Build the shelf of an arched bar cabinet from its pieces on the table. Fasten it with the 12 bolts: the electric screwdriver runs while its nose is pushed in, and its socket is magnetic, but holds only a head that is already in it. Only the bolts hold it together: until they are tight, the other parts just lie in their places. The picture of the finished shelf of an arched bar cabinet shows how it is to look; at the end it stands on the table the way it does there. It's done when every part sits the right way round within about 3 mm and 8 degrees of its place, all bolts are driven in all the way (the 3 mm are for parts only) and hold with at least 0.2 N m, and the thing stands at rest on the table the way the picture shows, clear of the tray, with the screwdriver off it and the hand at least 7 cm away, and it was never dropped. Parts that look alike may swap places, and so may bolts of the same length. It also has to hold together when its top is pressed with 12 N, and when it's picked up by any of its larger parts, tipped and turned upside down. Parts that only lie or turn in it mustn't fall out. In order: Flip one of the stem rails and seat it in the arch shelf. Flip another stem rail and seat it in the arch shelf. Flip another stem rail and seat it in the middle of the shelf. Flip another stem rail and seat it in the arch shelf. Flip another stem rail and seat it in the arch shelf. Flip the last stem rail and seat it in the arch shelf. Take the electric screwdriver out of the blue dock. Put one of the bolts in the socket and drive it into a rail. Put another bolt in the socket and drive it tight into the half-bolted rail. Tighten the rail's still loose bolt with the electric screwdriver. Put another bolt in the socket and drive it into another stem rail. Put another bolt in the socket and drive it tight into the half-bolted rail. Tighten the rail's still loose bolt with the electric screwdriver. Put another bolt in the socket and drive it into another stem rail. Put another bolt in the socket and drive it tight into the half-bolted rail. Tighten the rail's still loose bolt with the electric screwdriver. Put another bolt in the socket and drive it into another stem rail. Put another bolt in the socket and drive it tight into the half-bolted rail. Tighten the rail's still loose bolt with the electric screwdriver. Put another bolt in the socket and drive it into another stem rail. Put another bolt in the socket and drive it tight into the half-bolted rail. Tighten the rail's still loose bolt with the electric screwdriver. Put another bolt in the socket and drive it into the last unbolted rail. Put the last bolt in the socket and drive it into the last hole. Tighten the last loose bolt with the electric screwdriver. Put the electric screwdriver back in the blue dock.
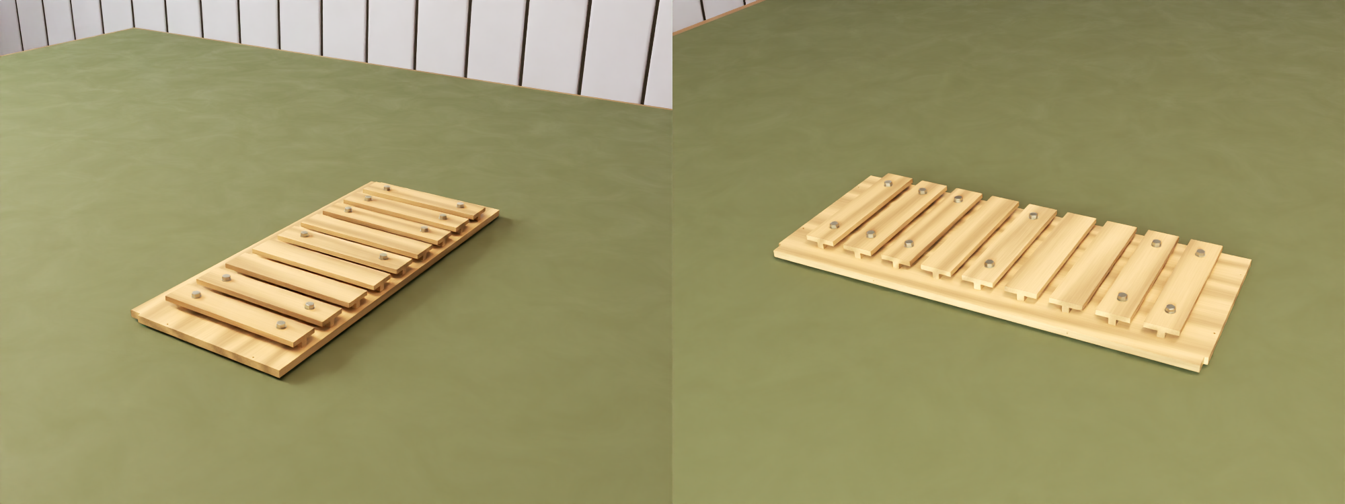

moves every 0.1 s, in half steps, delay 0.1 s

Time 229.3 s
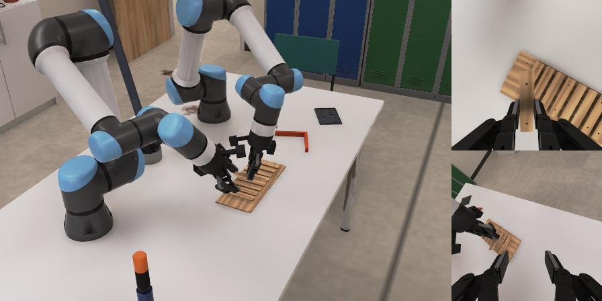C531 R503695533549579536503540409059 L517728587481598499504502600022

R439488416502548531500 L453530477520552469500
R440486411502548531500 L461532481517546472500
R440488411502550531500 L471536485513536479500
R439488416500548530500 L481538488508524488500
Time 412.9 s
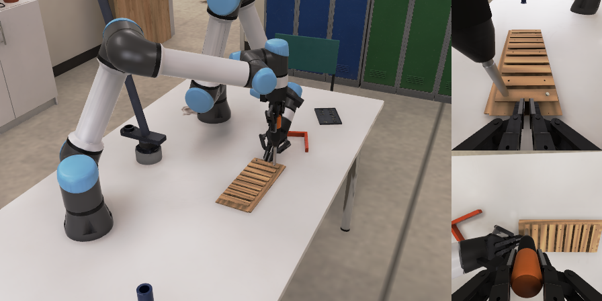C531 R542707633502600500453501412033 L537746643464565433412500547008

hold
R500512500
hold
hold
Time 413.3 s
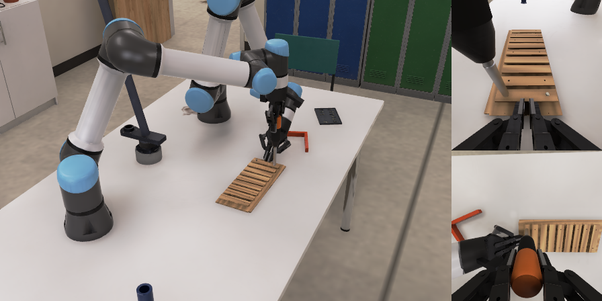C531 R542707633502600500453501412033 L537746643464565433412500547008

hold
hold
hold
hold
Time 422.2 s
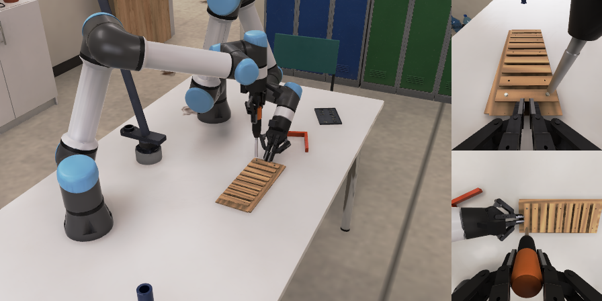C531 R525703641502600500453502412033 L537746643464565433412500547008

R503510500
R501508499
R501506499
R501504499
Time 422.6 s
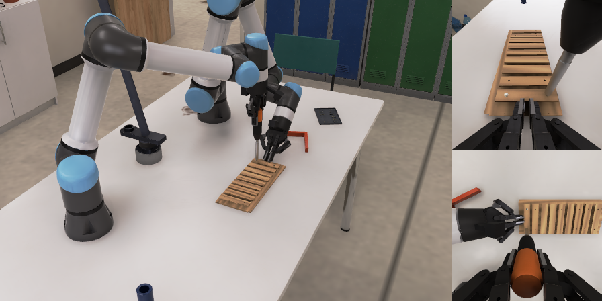C531 R526705641502600500453501412033 L537746643464565433412500547008

R500506500
R500504500
R499508501
R499510501
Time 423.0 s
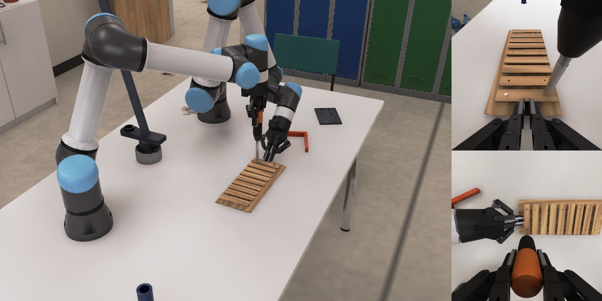C531 R526706641502600500453501412033 L537746643464565433412500547008

hold
R500508500
R499510501
R499510501
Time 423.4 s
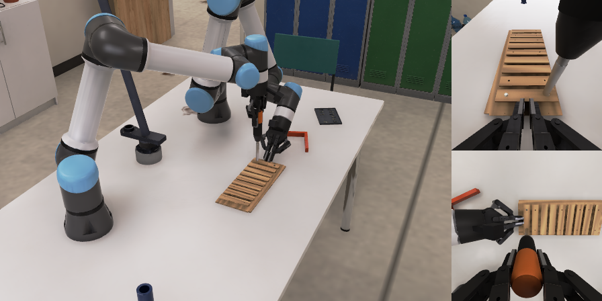C531 R526706641503600499453501412033 L537746643464565433412500547008

hold
R499510501
hold
R497510500
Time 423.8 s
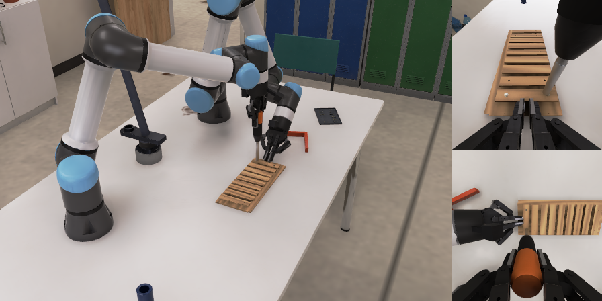C531 R526707641502600499453500412033 L537746643464565433412500547008

R497512500
hold
R500512503
hold
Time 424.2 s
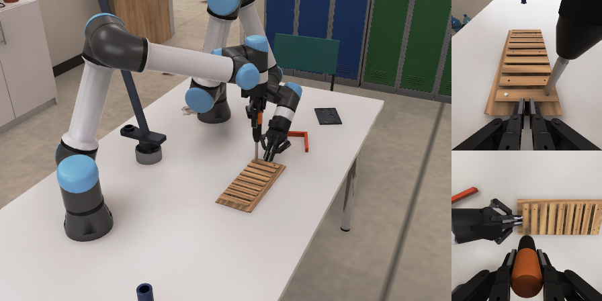C531 R526707641502600499453500412033 L537746643464565433412500547008

R500514500
hold
hold
hold
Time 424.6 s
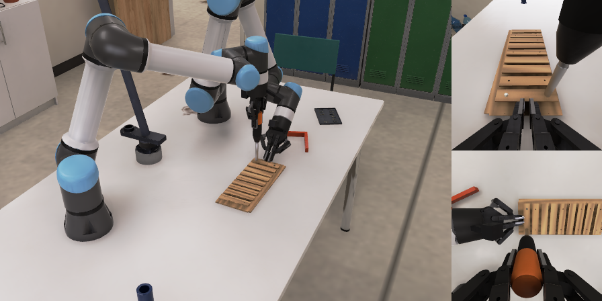C531 R526707641502600500453501412033 L537746643464565433412500547008

hold
hold
hold
hold
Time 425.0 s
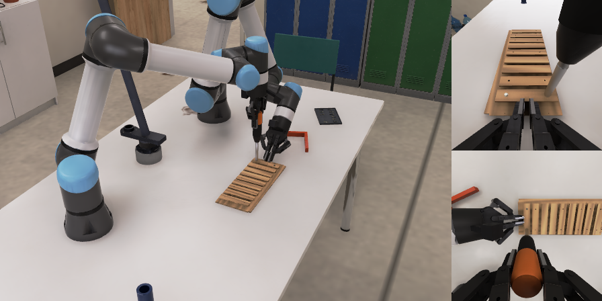C531 R526707641502600500453501412033 L537746643464565433412500547008

hold
hold
hold
hold
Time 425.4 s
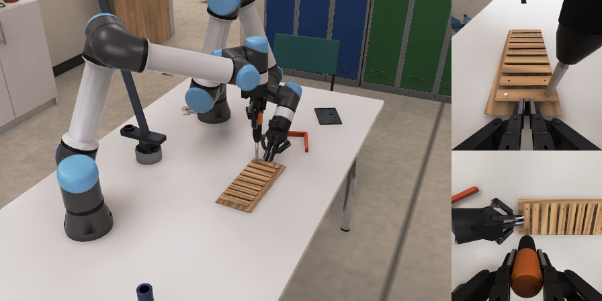C531 R526708641502600500453501412033 L537746643464565433412500547008

hold
hold
hold
hold
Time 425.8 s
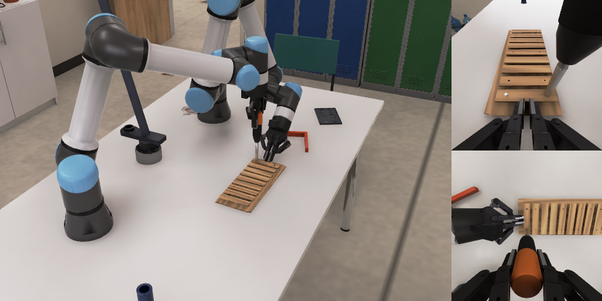C531 R526708641502600500453501412033 L537746643464565433412500547008

hold
hold
hold
hold
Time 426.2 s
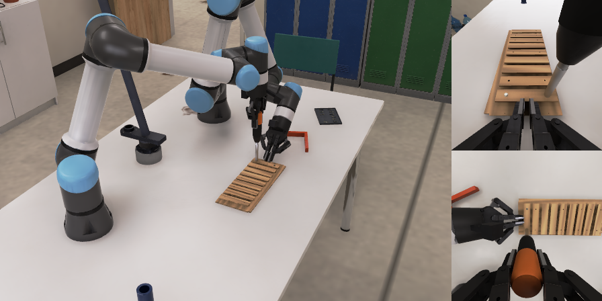C531 R526708641502600500454501411033 L537746643464565433412500547008

hold
hold
hold
hold
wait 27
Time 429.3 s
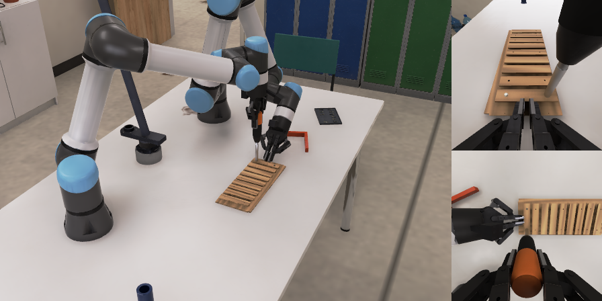C531 R526708641502600500453501412033 L537746643464565433412500547008

hold
hold
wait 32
R500504500
R500500500
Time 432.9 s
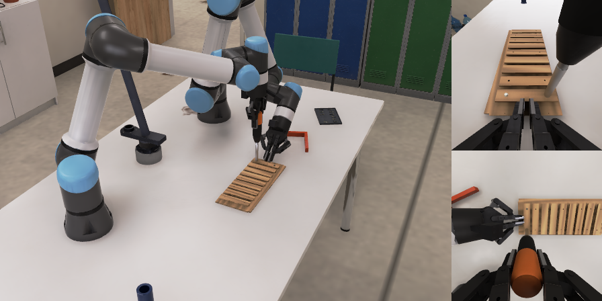C531 R526708641502600500453501412033 L537746643464565433412500547008

R499496499
R499490499
R500482500
R501472501
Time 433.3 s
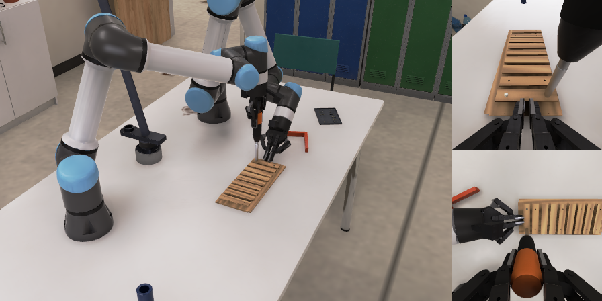C531 R526707641502600501453502412033 L537746643464565433412500547008

R499474501
R500478500
R500484500 L500500500
L500494503
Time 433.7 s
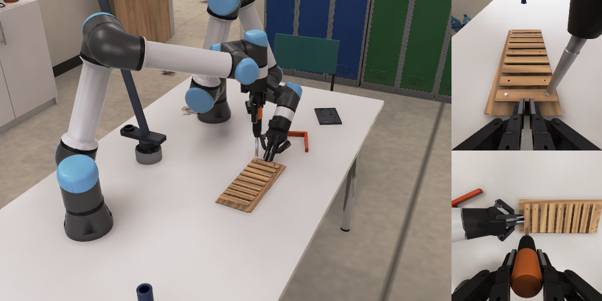C531 R526702641503600500453502412033 L537746643464565433412500547008

L506480511
L514470520501500496500
L527468535504502490500
L541474550505506483500
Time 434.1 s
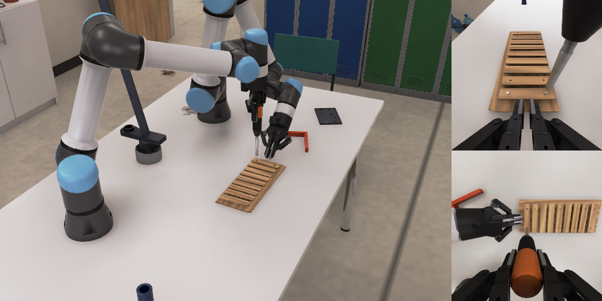C531 R526701641502600500453501412033 L538743645465565433412501547008

L552482562507510477500
L560492568510514471500
L566498573514518467500
L566500576517520467500
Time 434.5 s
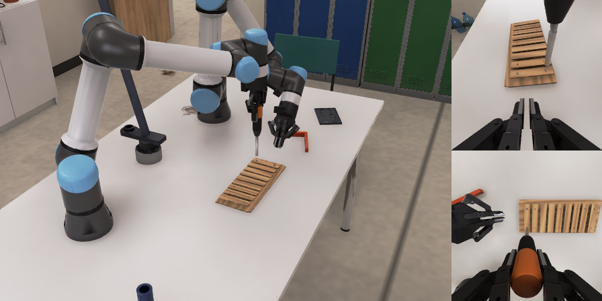C531 R526701641502600500453502412033 L549738657472573438416513553008

L568498577518522468500
L570500581520524469500
L573502584520526472500
L573502584521528473500
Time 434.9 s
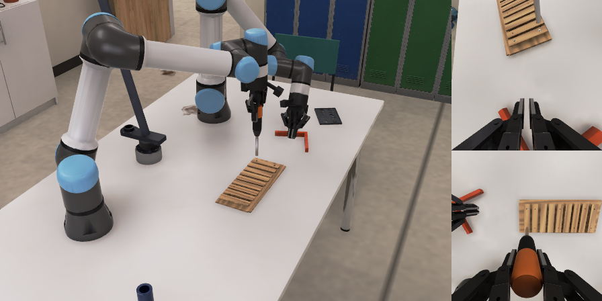C531 R526701641502600500453502412033 L564738674482585450430525567008

L571500580523530475500
L569498578523532478500
L569498578524532479500
L568498580524532482500
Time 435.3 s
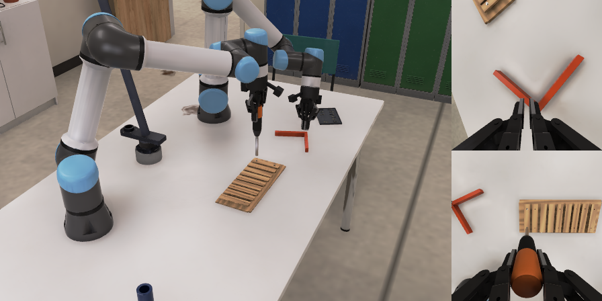C531 R526701641502600500453502412033 L579738691490593466452525584008

L568500580526532483500
L571502580526534483500
L569504578525534487500
L565506574525530490500
